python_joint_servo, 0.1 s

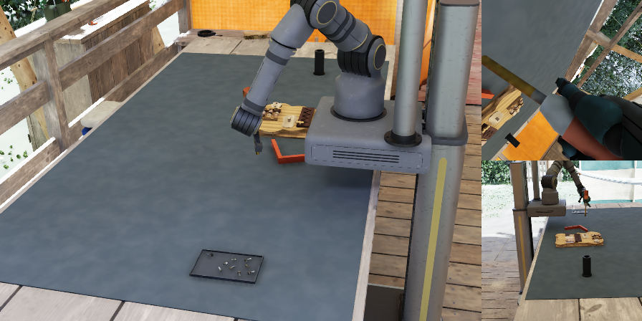R joints -66 44 -22 117 -42 80 68, 312 38 185, -47 -85 -23, 88 -47 -8, 0, tips 57 79 65, 17 27 69, 4 21 57. Torso joints 590. Base. Camera -47 1532 831, 25 -85 -46, -97 -26 -4
arm.servo_j([-1.145, 0.768, -0.391, 2.036, -0.728, 1.398, 1.184])
arm.gripper.move(0.000)
arm.move_thumb(0.057, 0.079, 0.065)
arm.move_index(0.017, 0.027, 0.069)
arm.move_middle(0.004, 0.021, 0.057)
torso.move(0.590)
base.move(0.000, 0.000, 0.000)

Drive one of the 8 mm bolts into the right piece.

arm.servo_j([-1.258, 0.794, -0.322, 1.962, -0.760, 1.456, 1.190])
arm.move_thumb(0.054, 0.080, 0.068)
arm.move_index(0.017, 0.026, 0.062)
arm.move_middle(0.005, 0.025, 0.051)
